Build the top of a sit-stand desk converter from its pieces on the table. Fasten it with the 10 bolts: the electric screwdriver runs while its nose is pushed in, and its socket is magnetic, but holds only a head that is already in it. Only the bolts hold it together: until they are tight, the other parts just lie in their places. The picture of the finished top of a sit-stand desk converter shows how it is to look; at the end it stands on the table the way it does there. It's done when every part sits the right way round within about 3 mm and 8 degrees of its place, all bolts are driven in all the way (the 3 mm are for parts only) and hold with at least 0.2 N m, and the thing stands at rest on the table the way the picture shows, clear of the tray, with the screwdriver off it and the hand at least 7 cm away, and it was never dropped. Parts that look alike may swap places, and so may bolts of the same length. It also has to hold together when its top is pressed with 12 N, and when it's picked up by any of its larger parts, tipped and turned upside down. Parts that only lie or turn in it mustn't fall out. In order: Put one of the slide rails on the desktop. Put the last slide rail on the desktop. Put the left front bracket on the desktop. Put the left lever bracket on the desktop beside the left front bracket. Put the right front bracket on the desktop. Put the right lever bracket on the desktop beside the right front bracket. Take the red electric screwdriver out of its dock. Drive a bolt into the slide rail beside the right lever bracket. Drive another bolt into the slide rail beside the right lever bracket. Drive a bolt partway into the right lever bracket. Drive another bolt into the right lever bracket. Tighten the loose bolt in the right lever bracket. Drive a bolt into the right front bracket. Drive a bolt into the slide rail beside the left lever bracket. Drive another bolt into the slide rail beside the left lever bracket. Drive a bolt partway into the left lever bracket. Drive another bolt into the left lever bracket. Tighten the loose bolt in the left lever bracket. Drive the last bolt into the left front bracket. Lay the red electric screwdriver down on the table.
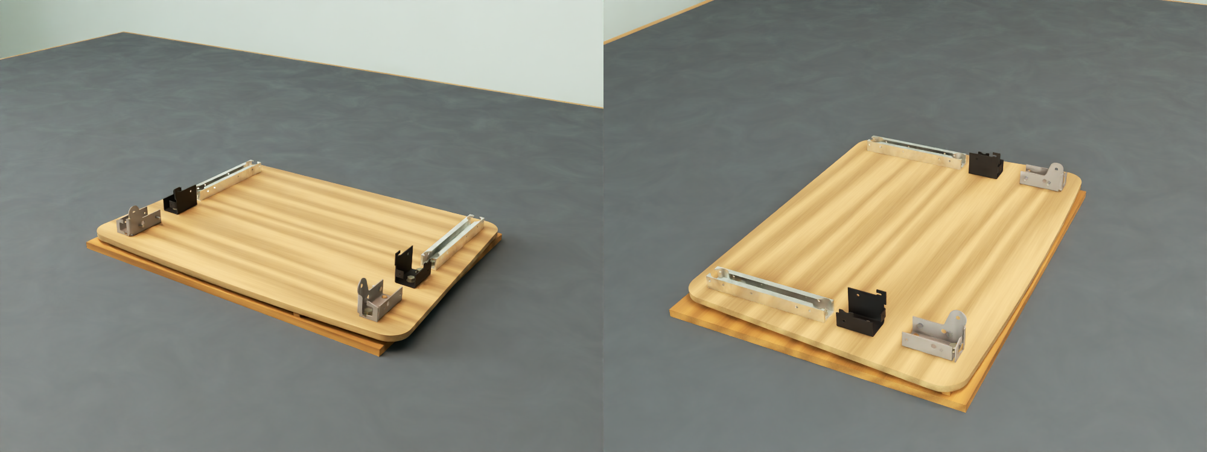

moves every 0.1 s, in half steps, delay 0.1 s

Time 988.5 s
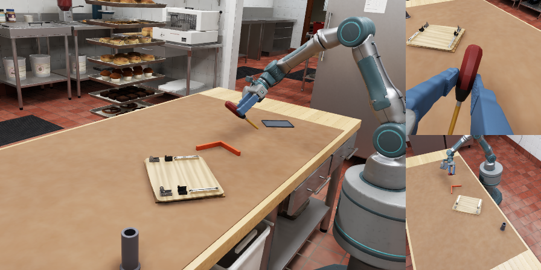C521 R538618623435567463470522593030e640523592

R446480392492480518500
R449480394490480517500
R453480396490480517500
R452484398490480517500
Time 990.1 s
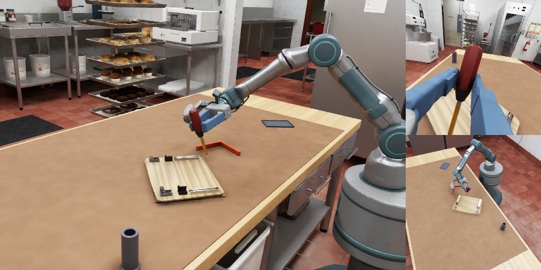C521 R495606538446519418419514556030e608538573

R456486411486486517500
R456486414486486517500
R456488418486486517500
R458490419486488517500
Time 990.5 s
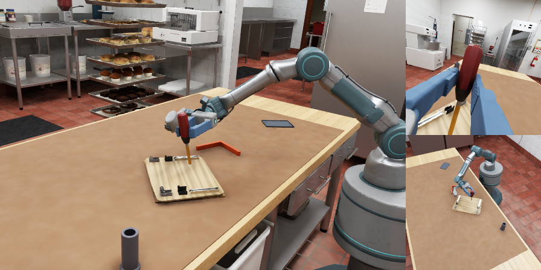C521 R485604519455505411411509546030e597550567

R458492419484490516500
R459492422485490515500
R460494427485490515500
R472500448490494510500
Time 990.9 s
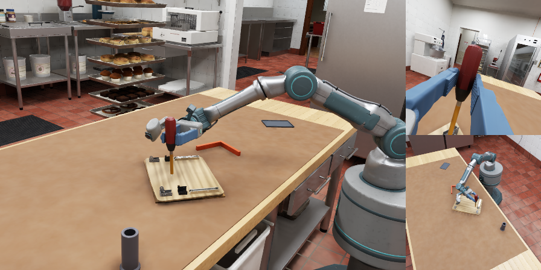C521 R475603502463492407407503537030e587565559

R483508470493498508500
R491510491495500504500
R497516501
R501514503
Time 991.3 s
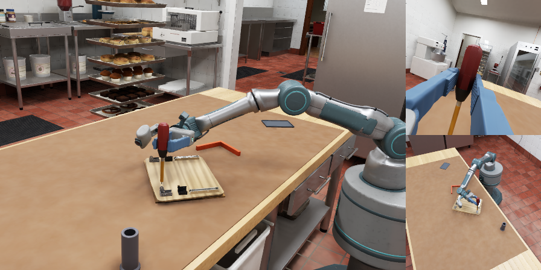C521 R471605497466486407406500534030e582577555

R502508501
hold
R503498502
R503496502
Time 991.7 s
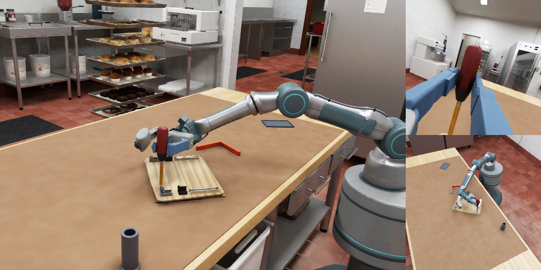C521 R471608497466486407406500535030e581580556

hold
hold
hold
hold
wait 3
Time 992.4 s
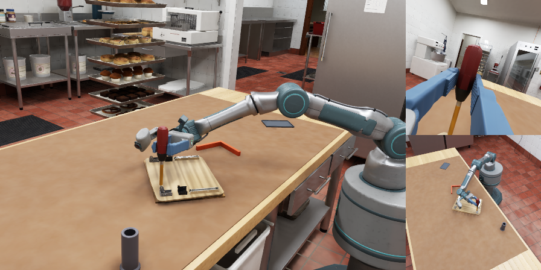C521 R471608497466486407406500535030e581580556

hold
hold
hold
hold
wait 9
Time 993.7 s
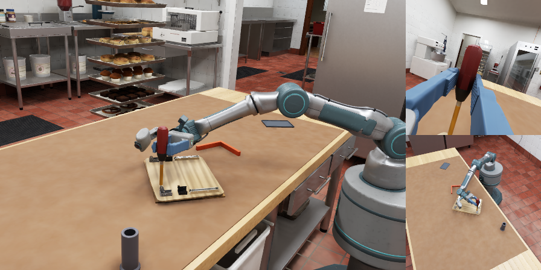C521 R471608497466486407406500535030e581580556

hold
hold
hold
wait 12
R504496500
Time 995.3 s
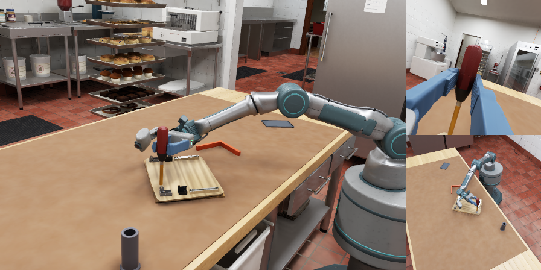C521 R471608497466486407406500535030e581580556

R507496499
R508498498
R507506499
R504516500
R504518500
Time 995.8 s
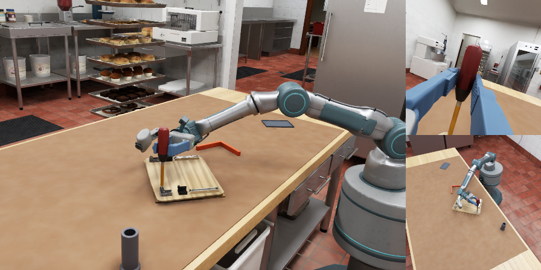C521 R471609497466486407406500535030e581579556

R503514499
R503510499
R502508501
R501506503
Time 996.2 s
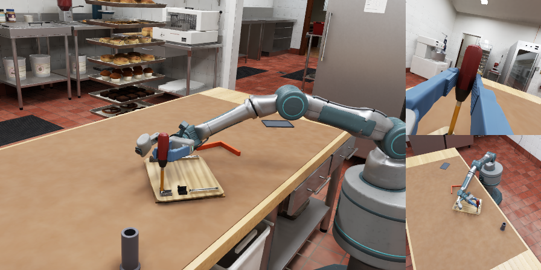C521 R471613497466486407406500535030e581582555

R501504503
R503502502
R504500500
R504504500
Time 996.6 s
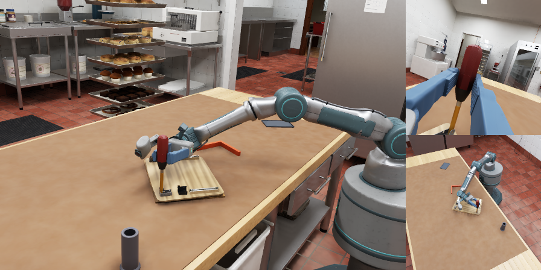C521 R471615497466485407406500535030e580584556

R504506500501500498500
R503506502
hold
hold
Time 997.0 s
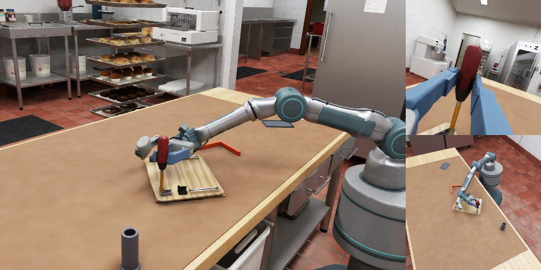C521 R471615497466485407406500535030e580584556

R504504500
hold
hold
R504498500
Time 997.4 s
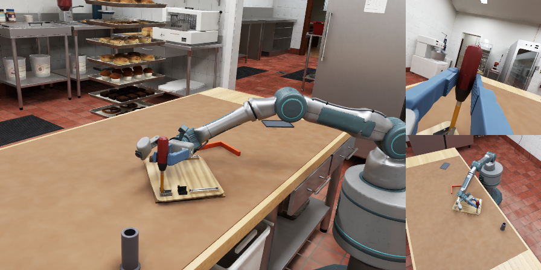C521 R471616497466486407406500535030e580584556

hold
hold
hold
R503498499
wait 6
R504500500
R504504500
hold
R503504499
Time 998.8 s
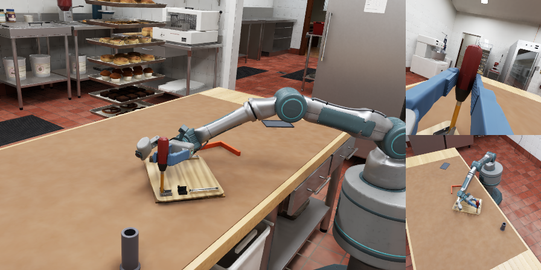C521 R471616497466486407406500535030e580584556

hold
hold
hold
R505502498
